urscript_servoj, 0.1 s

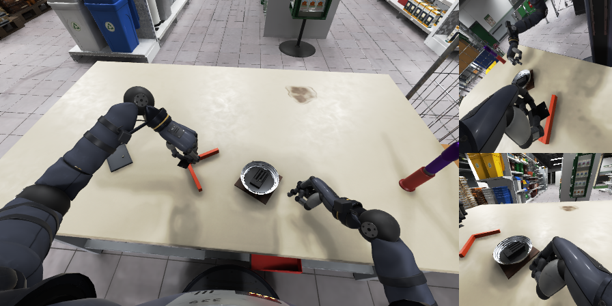R joints -23 26 3 130 50 -51 26, 393 -168 811, 11 68 -73, 99 -7 8, 0, tips 21 44 80, 17 47 124, 6 43 74, -10 40 66, -22 39 59. L joints 41 37 -37 95 89 -94 -66, 470 165 851, -1 -2 -100, 29 96 -2, 6, tips 17 -32 106, 18 -60 108, 7 -44 67, -10 -41 60, -21 -41 54. Torso joints 656. Base. Camera 124 5 1359, 60 4 -80, 7 -100 0
servoj([-0.4095, 0.4552, 0.0606, 2.2667, 0.8752, -0.8846, 0.4462]) # right
rq_move(255) # right
set_thumb([0.021, 0.044, 0.080]) # right
set_index([0.017, 0.047, 0.124]) # right
set_middle([0.006, 0.043, 0.074]) # right
set_ring([-0.010, 0.040, 0.066]) # right
set_little([-0.022, 0.039, 0.059]) # right
servoj([0.7117, 0.6544, -0.6436, 1.6602, 1.5564, -1.6386, -1.1554]) # left
rq_move(240) # left
set_thumb([0.017, -0.032, 0.106]) # left
set_index([0.018, -0.060, 0.108]) # left
set_middle([0.007, -0.044, 0.067]) # left
set_ring([-0.010, -0.041, 0.060]) # left
set_little([-0.021, -0.041, 0.054]) # left
set_torso([0.656])
set_base([0.000, 0.000, 0.0000])

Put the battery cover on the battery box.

servoj([-0.4095, 0.4554, 0.0608, 2.2658, 0.8767, -0.8840, 0.4455]) # right
set_index([0.017, 0.048, 0.125]) # right
servoj([0.7519, 0.5452, -0.6957, 1.6382, 1.4997, -1.6121, -1.0839]) # left
rq_move(248) # left
set_thumb([0.017, -0.033, 0.105]) # left
set_index([0.019, -0.057, 0.106]) # left
set_base([0.000, 0.000, -0.0001])
